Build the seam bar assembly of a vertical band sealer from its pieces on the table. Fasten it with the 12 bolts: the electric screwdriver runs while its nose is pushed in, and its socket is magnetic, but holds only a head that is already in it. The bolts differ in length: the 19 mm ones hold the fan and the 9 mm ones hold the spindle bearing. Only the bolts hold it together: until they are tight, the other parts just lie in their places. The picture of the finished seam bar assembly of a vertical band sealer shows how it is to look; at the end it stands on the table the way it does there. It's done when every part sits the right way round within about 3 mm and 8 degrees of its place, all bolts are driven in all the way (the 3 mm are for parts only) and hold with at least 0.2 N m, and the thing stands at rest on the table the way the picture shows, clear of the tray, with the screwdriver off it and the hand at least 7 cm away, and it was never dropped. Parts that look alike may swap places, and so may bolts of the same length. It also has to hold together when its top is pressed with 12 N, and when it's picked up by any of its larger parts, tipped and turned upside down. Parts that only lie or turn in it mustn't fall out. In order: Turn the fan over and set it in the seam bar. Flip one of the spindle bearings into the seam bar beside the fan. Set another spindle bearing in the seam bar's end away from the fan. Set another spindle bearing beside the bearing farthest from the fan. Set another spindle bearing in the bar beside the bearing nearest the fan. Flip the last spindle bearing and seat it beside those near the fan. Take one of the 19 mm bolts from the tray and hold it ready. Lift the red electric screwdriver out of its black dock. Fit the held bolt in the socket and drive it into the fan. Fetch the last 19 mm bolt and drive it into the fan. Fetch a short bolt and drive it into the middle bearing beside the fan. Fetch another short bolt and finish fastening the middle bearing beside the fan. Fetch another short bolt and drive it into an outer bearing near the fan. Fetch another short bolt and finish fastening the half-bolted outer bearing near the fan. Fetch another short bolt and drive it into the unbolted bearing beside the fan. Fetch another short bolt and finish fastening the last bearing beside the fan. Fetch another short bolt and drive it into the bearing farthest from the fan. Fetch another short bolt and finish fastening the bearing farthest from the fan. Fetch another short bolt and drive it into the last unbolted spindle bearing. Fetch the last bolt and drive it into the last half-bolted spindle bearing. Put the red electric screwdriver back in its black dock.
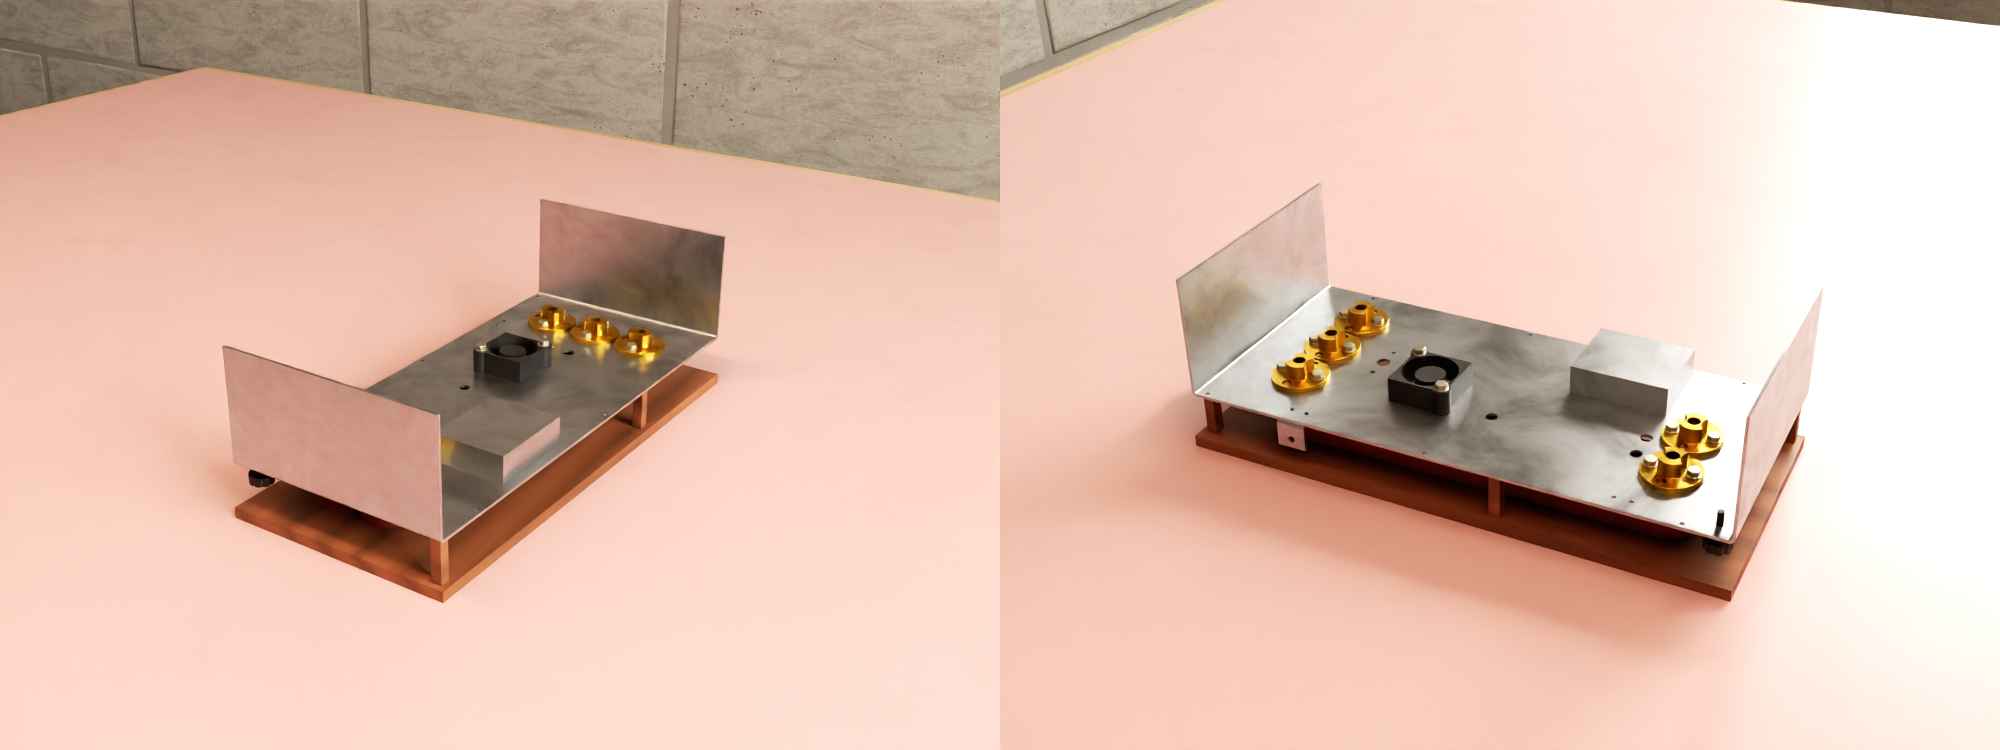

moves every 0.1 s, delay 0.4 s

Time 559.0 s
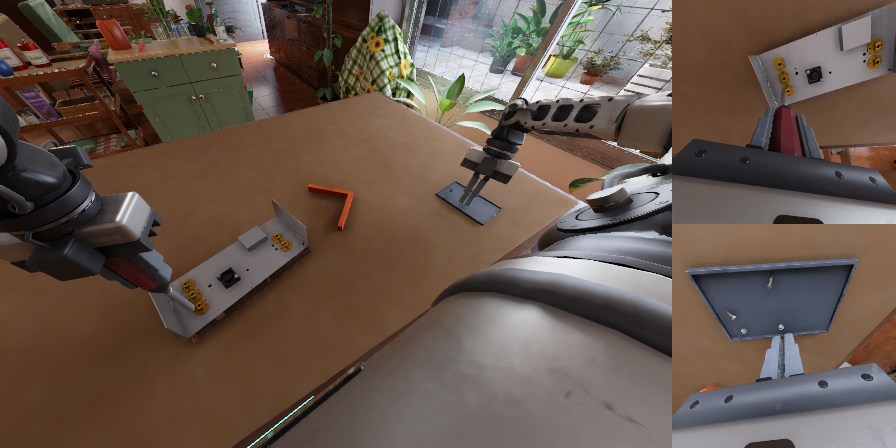C550 R589609354472591470573500432004e609531304 L439575283500600500597500523028e388527233 E467550

R503500503 L500502500
R504499504
R503500504
R503501504
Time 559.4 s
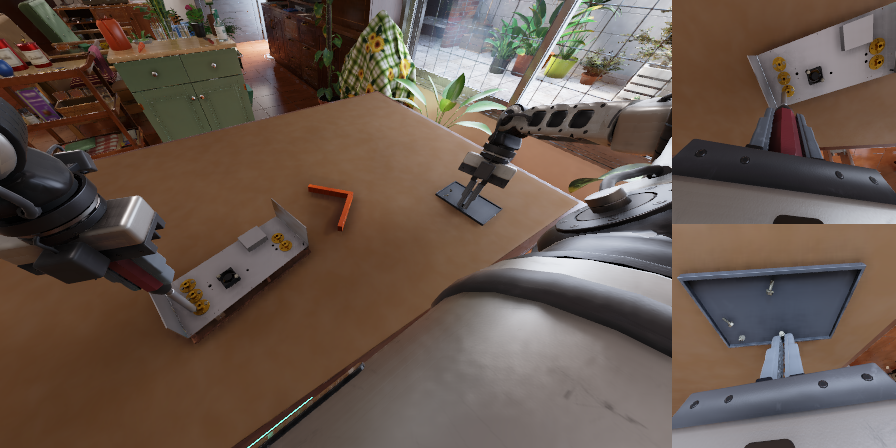C550 R589611354472591470573500432004e608532304 L439576283500600500597500523028e388528233 E467550

R503501503502500498500
R502501502507500493500
R501502500512500489500
R500502499514500488500
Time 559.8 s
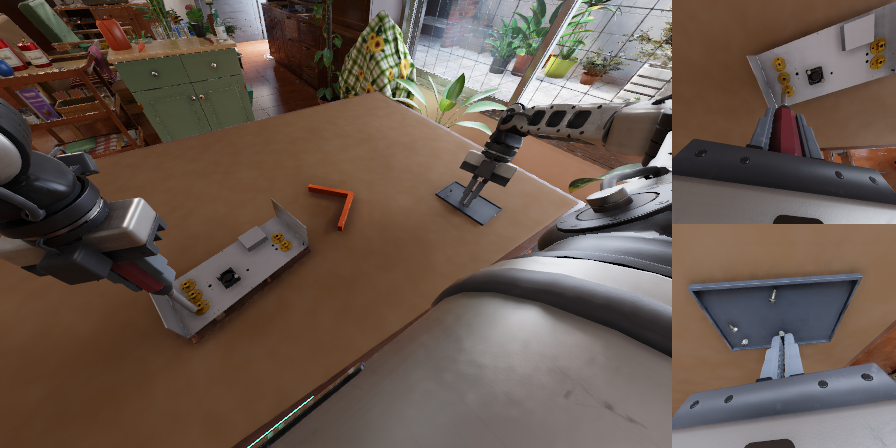C550 R590611356472591470573500432004e608534305 L439576283500600500597500523028e388528233 E467550

R500502500514500487500
R500502500514500487500
R500502500512500490500
R500501499506500495500
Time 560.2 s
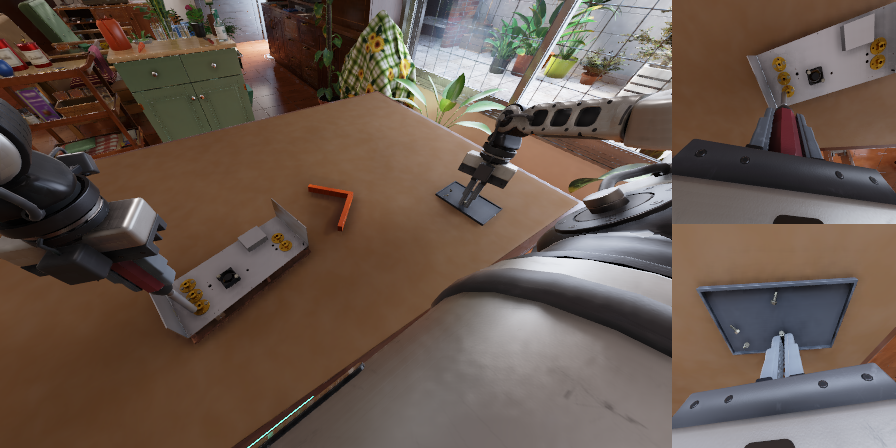C550 R591612356483597481573500432004e609529303 L439576283500600500597500523028e388528233 E467550

R500501500501500499495
hold
hold
R500501500500500500500
